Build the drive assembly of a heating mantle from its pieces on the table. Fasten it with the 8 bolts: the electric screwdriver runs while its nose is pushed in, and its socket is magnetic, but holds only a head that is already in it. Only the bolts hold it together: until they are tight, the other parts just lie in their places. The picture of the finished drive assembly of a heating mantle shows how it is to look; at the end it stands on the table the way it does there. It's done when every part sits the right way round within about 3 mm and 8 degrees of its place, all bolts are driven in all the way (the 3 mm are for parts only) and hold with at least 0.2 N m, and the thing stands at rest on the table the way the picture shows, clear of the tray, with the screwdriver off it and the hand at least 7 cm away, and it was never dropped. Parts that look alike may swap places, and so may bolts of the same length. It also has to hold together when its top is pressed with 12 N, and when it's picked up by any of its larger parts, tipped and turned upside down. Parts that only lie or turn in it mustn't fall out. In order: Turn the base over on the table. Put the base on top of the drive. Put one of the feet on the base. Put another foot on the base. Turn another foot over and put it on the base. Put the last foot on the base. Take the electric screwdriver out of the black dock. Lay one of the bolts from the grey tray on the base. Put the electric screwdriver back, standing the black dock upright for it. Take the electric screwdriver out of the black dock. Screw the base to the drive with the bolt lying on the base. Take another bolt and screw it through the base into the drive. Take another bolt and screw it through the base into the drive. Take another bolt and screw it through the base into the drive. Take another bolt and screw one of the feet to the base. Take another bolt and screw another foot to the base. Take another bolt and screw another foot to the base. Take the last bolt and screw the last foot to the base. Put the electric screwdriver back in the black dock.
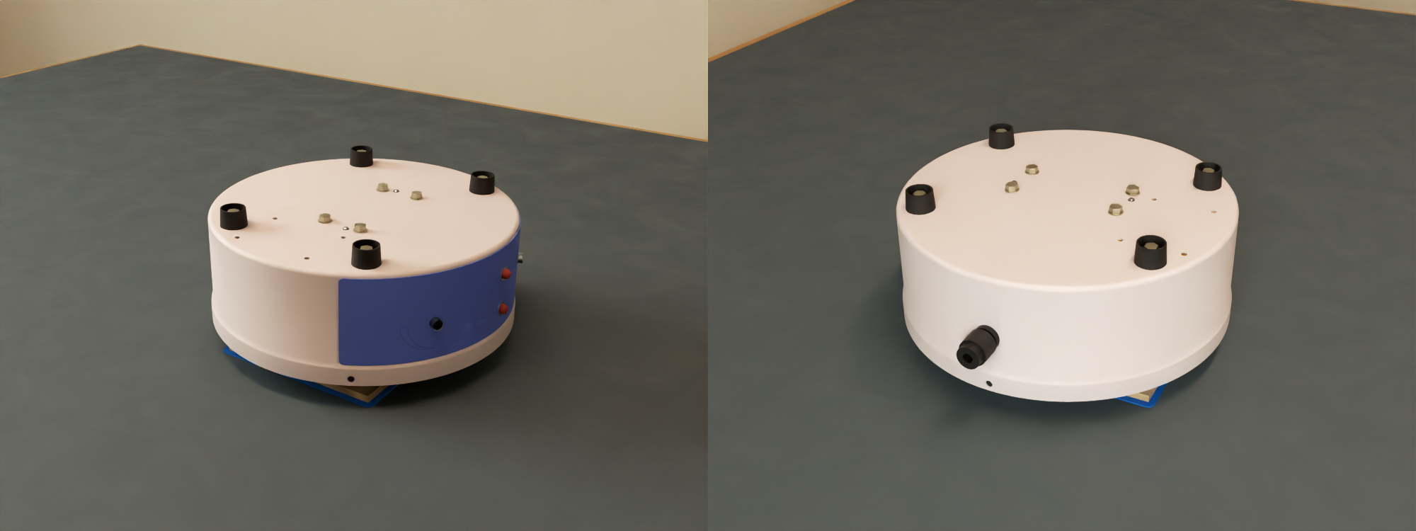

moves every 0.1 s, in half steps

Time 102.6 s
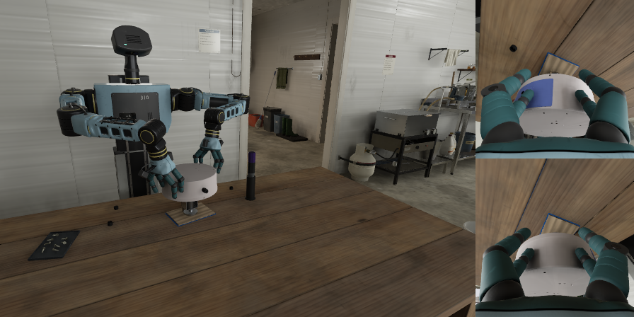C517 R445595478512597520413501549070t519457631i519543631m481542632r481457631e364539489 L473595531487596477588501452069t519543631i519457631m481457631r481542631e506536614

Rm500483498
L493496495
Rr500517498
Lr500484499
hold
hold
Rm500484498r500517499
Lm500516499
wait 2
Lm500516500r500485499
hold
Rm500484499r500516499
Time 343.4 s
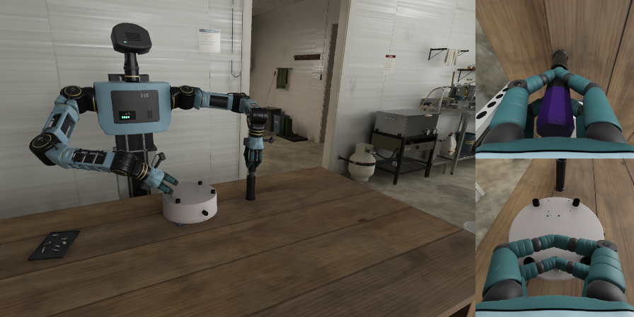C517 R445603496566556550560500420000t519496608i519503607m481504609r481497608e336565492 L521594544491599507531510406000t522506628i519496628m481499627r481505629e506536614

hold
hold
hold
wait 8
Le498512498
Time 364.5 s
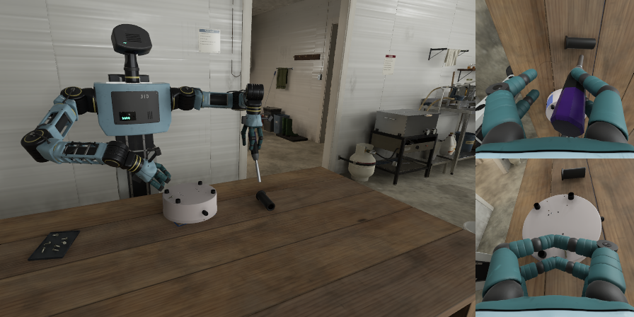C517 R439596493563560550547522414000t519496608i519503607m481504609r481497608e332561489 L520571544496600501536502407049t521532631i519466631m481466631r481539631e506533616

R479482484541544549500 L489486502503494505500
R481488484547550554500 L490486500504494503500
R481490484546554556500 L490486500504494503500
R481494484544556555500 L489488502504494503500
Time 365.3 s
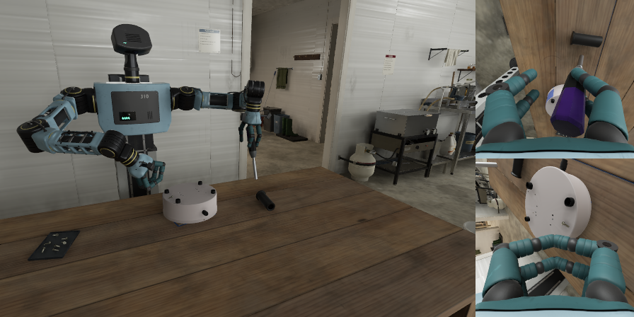C517 R433592487551572547460568439000t519496608i519503607m481504609r481497608e334552485 L517568544491599505543508410049t521532631i519466631m481466631r481540631e507534613

R477494481536564556500 L489488502504494503500e500506488
R477494483534564556500 L489488502504494503500
R477496483532566555500 L489490502504494503500
R479498484530568555500 L490490500503494505500
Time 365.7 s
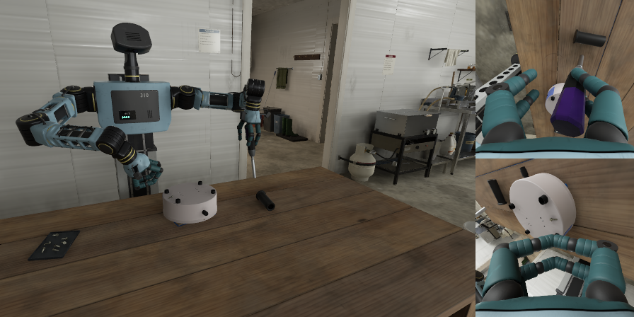C517 R429590484542579544417554483000t519496608i519503607m481504609r481497608e335546483 L515566544488599507546512412049t521532631i519466631m481466631r481540631e507535612

R479498484528568552500 L489490502503494505500
R479498484527570552500 L491488502503494505500
R479498484527570552500 L491488502504494503500
R479498484524572554500 L491488502504494503500e502492492
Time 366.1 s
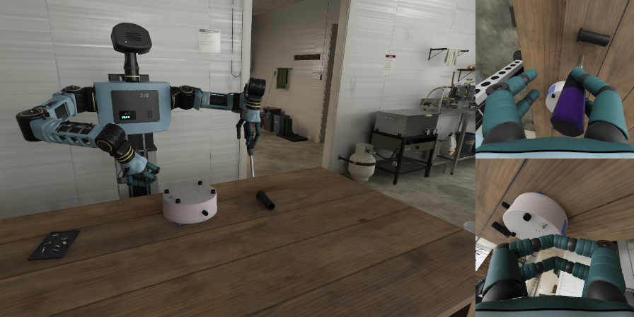C517 R427590481534584541407523529000t519496608i519503607m481504609r481497608e336542482 L514565544485598509549515414049t521532631i519466631m481466631r481540631e507535610

R479498484522572553500 L489488502504494503500
R479498484518574552500 L487490502504494503500e503486496
R479500482517574550500t500505496i500492495m500491493r500508494 L489490502504494503500
R481502482515574550500t500506495i500491494m500490492r500509493 L491488502503494505500e501486494
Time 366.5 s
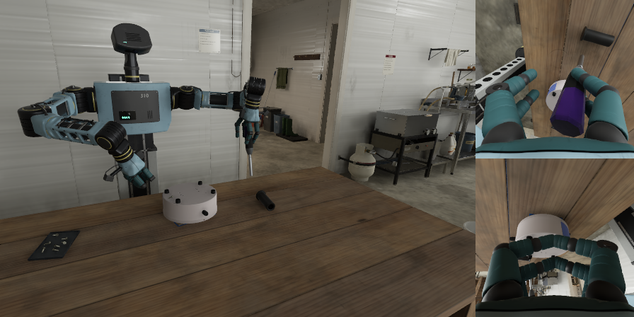C517 R424590477524589538428490568000t519496608i519503608m481504609r481497608e338538482 L513564544482598511552518417049t521532631i519466631m481466631r481540631e507533610

R481504482515576550500t500504496i500493495m500492493r500507494 L492486500503494505500
R481504482513576549500t500501498i500498498m500497497r500503498 L492488500503494505500e501484494
R479506484509578549500t500494501i500507501m500506500r500493501 L492490500504494503500
R479506484507578548500t500496500i500504501m500503500r500496501 L492488500502492502500e501484494
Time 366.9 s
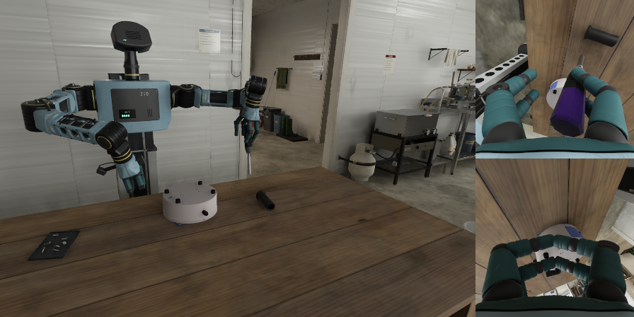C517 R421592473514592536473468591000t519493609i519506608m481506609r481494608e341534482 L512562544479597512554522419049t521532631i519466631m481466631r481540631e507531609

R478506486505578548500t500493501i500509502m500508500r500491501e516490499 L490488500504494503500
R478504486503580547500t500498500i500503501m500503500r500497500 L491488502504494503500e501484494
R478506486501580545500t500495500i500506500m500506500r500494500e516494501 L491488502504494503500
R481502484499580545500t500498500i500503500m500503500r500498500 L492486500504494503500e501482494
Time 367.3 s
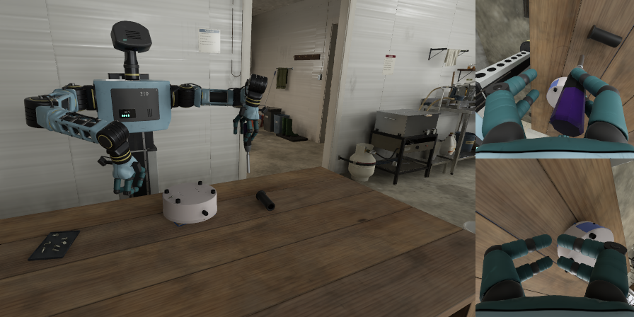C517 R418593469504594534528467590008t519488609i519512609m481512609r481488609e343531482 L511561544476596514557525422049t521532631i519466631m481466631r481540631e507529608

R478508488497580544500t500495500i500505500m500505500r500495500e518496501 L489488502504494503500
R478506486496580544500t500498500i500503500m500503500r500498500 L490488500504494503500e501480494
R478508486494580542500t500496500i500504500m500504500r500496500e518496503 L491490502504494503500
R481504484492580539500t500498500 L492488500504494503500e499482494
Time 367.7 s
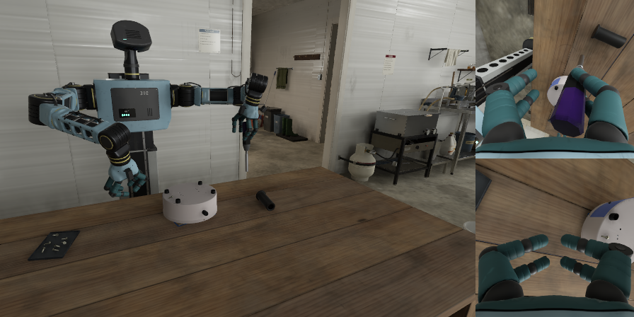C517 R415595466496595532570480569015t519485609i519515609m481515609r481485609e346529482 L510559544474595515559528424049t521532631i519466631m481466631r481540631e507526608

R482508486491570535500t500498500r500497500e518500503 L491490502504494503500
R484506489490558529500t500499500 L491488502504494503500e499484494
R487506493492540521500i500501500m500501500 L491488502504494503500
R491500496496524511500 L492486500504494503500e499482494
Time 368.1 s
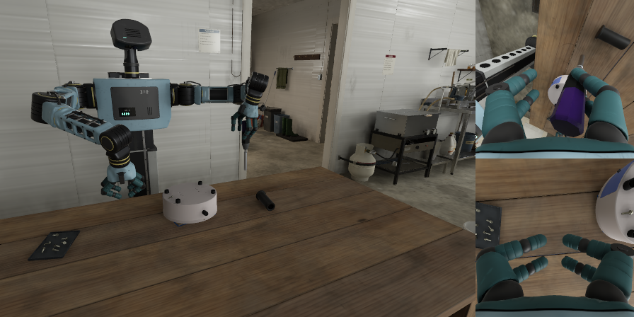C517 R412596463490595529593499538019t519483609i519517609m481517609r481482609e348528483 L509558545472594517561531427049t521532631i519466631m481466631r481540631e507524607

R494500499497512506500e506508501
L494494501e499492494
hold
hold
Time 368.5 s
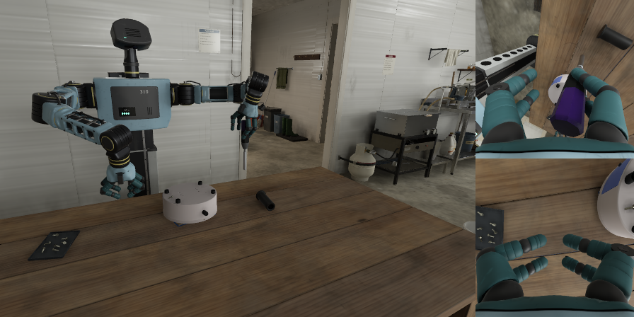C517 R411596463489595529595502533019t519482609i519518609m481518609r481482609e348528483 L508557544470594518562533429049t521532631i519466631m481466631r481540631e507523607

hold
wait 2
B500503500
B500508500
B501515500
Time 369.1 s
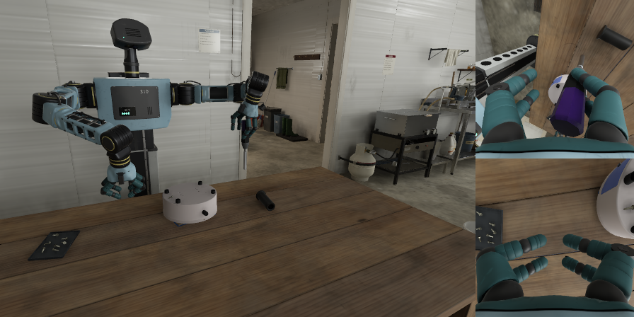C517 R412596463489595529594501533020t519482609i519518609m481518609r481482609e350528484 L509557545471594518562533429049t521532631i519466631m481466631r481540631e509523608

B501521500
B501527500
B501533500
B502539501
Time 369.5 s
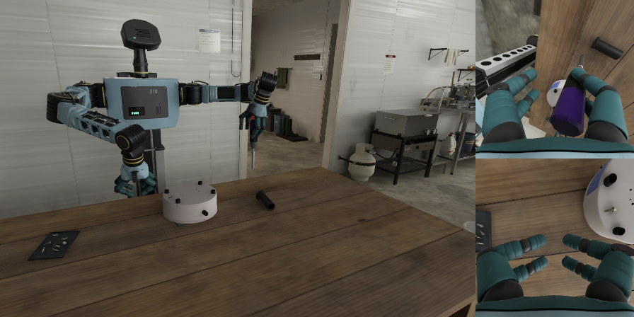C517 R422596468489595529594501533020t519482609i519518609m481518609r481482609e360528488 L519557549471594518562533429049t521532631i519466631m481466631r481540631e519523612

B502544501
B502549501
B503553500
B503557500
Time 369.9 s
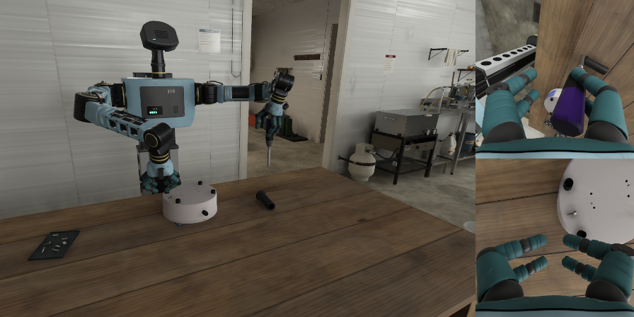C517 R438596474489595529594501533020t519482609i519518609m481518609r481482609e379528496 L535557557471594518562533429049t521532631i519466631m481466631r481540631e537523621

B503560500
B502563501
B503565501
B503566501
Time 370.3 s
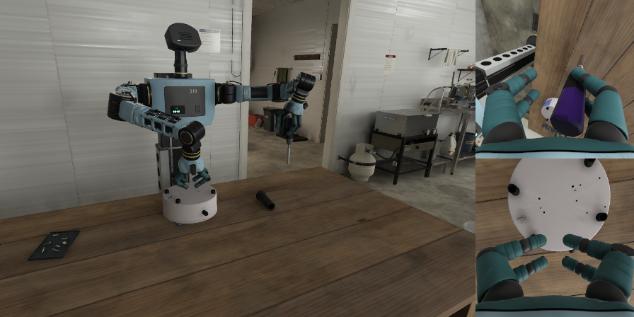C517 R466596486489595529594501533020t519482609i519518609m481518609r481482609e403528506 L562557569470594518562533429049t521532631i519466631m481466631r481540631e561523631

B503566500
R496500501 B503566500
B503566500
B503565501
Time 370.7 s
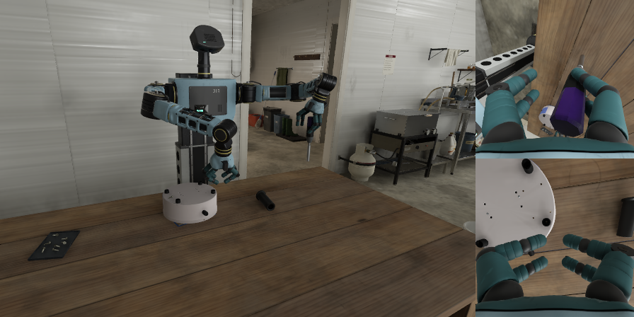C517 R491596498489595529594501533020t519482609i519518609m481518609r481482609e428528517 L588557580470594517562533429049t521532631i519466631m481466631r481540631e587523643

B503563501
B503561501
B502558500
B502554500
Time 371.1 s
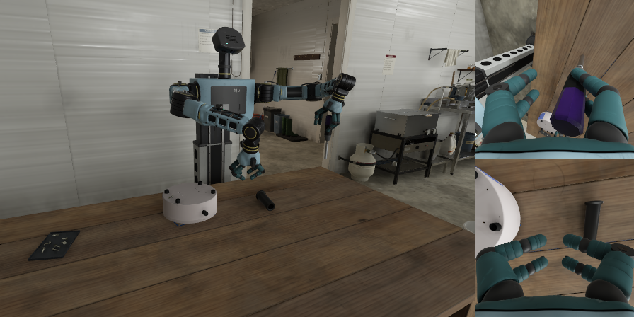C517 R516596508488595529594501533020t519482609i519518609m481518609r481482609e452528528 L612557591470594517562533429049t521532631i519466631m481466631r481540631e611523653

B502549500
B502545501
B502540501
B502534500
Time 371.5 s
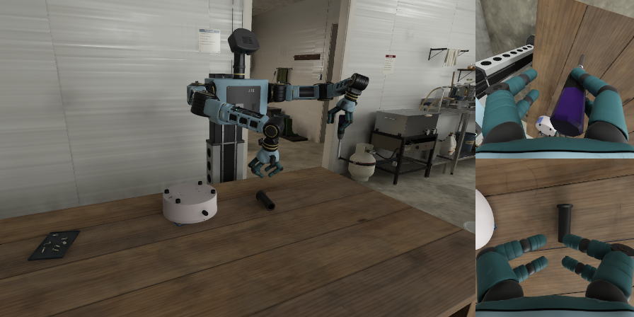C517 R532596515488595529594501534020t519482609i519518609m481518609r481482609e470528536 L628557598470594517563533429049t521532631i519466631m481466631r481540631e629523661

B501528500
B501522500
B501516500
B500510500
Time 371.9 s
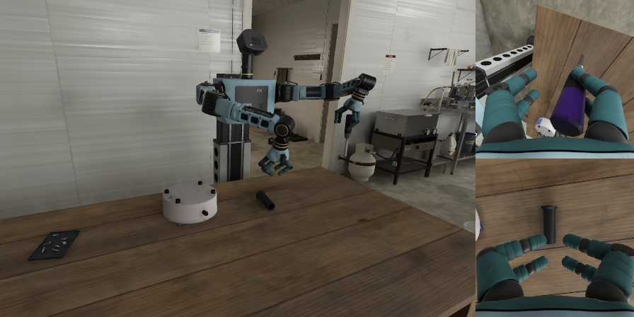C517 R543596520488595528594501534020t519482609i519518609m481518609r481482609e479528540 L639557603470594517563533429049t521532631i519466631m481466631r481540631e638523665

hold
hold
hold
hold
